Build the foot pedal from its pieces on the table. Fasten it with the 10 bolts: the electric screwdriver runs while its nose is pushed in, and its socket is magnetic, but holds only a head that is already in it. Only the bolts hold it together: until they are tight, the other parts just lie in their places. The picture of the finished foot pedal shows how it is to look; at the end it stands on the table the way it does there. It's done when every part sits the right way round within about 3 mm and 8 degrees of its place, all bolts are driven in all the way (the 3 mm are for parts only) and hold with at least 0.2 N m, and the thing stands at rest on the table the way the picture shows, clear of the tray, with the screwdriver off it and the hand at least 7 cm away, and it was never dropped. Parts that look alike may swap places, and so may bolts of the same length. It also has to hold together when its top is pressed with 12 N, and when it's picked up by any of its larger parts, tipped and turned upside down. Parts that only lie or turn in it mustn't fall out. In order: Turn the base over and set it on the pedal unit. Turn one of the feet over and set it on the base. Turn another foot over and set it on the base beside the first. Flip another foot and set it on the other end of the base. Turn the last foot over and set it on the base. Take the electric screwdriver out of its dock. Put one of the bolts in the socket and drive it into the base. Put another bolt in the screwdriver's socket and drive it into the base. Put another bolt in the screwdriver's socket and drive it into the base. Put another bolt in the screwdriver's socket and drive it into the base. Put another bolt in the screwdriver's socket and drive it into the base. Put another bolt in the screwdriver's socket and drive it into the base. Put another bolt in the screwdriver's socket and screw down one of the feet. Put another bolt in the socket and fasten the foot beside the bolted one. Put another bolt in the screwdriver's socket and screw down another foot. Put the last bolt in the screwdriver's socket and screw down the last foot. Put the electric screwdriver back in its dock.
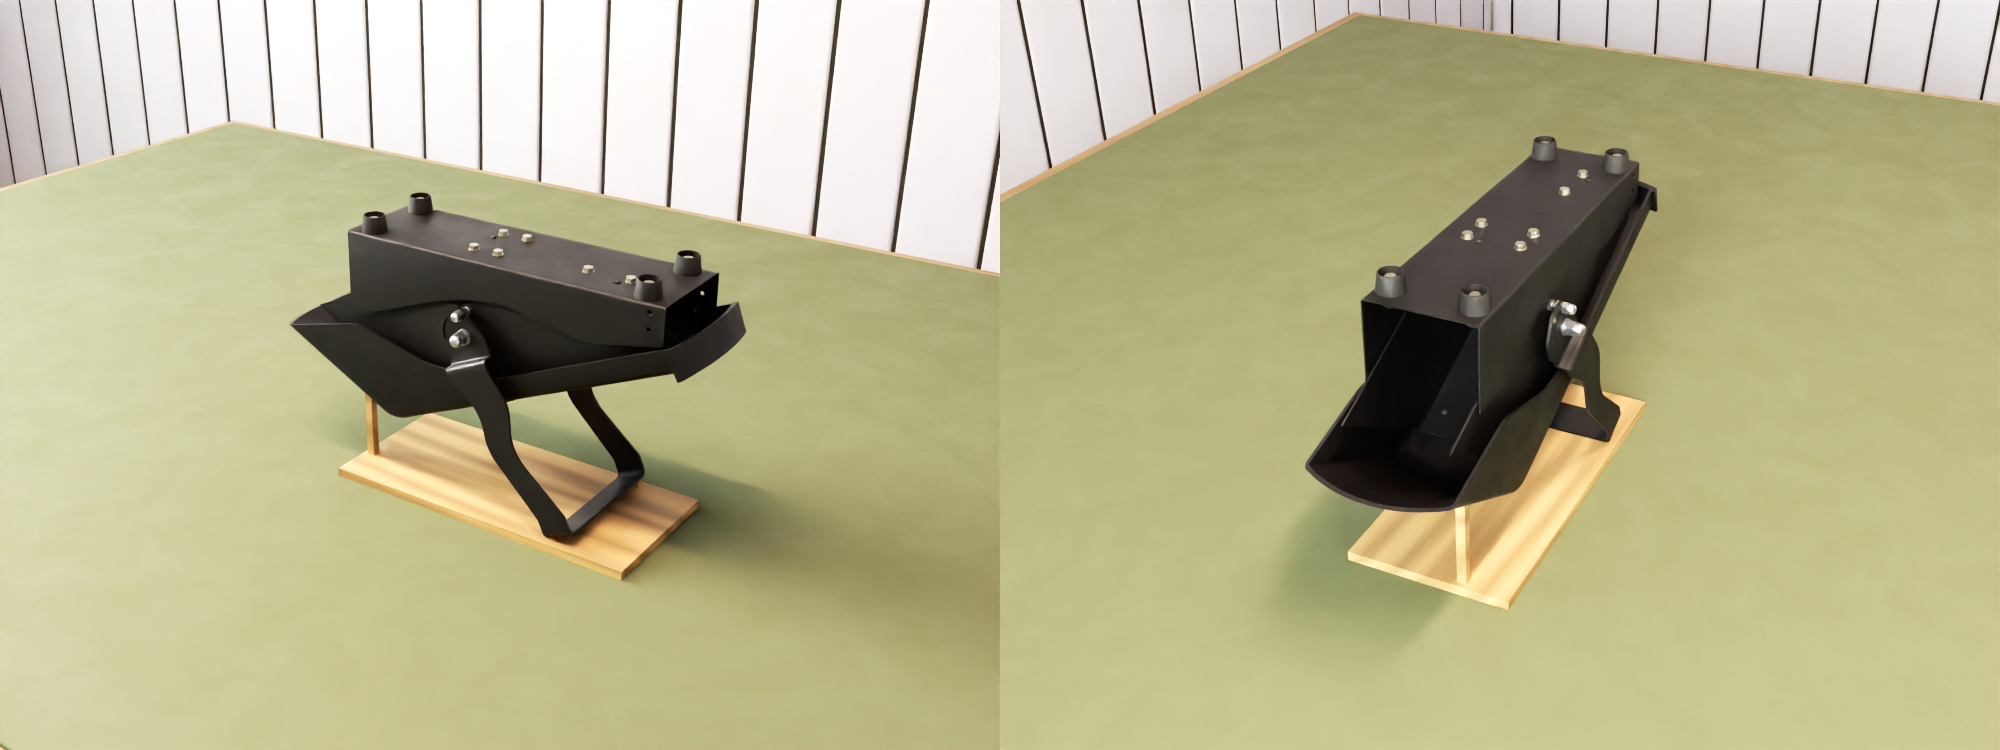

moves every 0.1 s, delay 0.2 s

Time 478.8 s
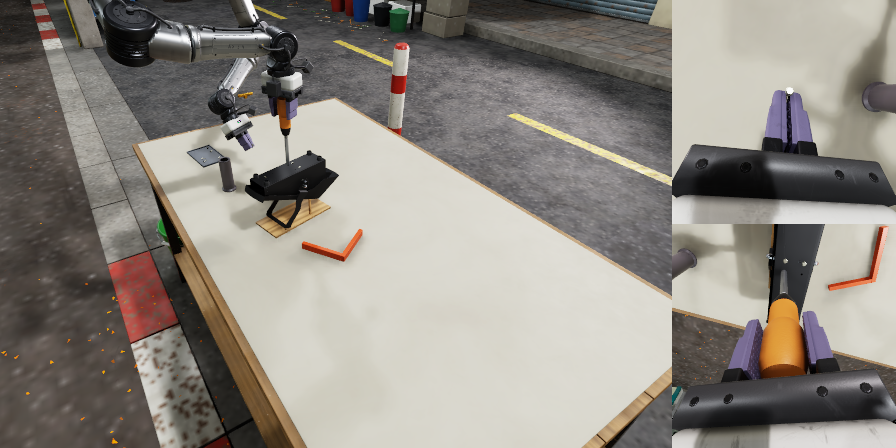C537 R466615522499600501589501454037e395555486 L428677592556577471453501412002e423602675

L529492486494483482500
R500504500 L520494491496488488500e495504478
L511497495498493493500
hold
hold
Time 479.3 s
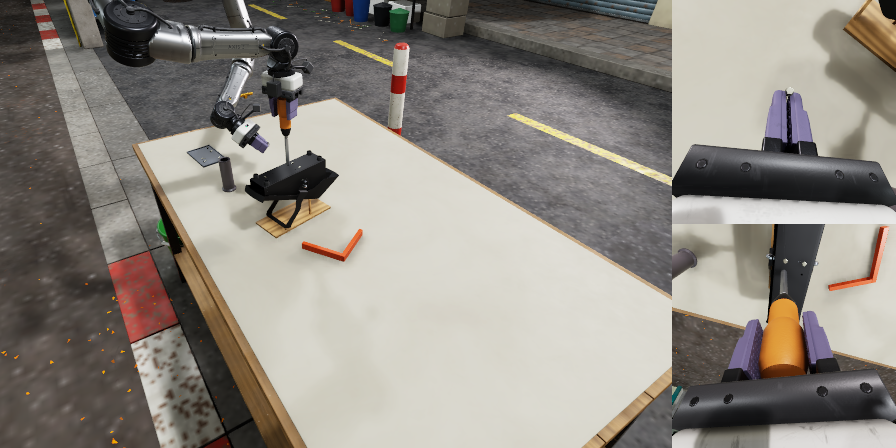C537 R467615522499600501589501454037e395555486 L441673586579558481477499403002e419604665

R499504500
hold
hold
R500504500
hold
